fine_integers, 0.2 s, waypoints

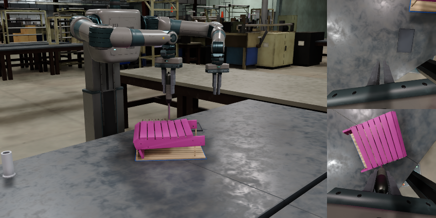R 540 -34 251, 0 0 -100, -92 -38 0, 30. L 505 379 180, 0 0 -100, -48 -88 0, 12. Base. Camera 1766 -1172 582, -72 65 -24, 67 74 -1
54046,-3426,25089,-26087,17458,-16,3001,50495,37909,18043,30402,-7722,7,1206,0,0,0

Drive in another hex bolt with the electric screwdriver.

54032,-3402,24603,-26050,17450,5,34,50511,37918,18032,30410,-7726,3,1206,0,-5,-2
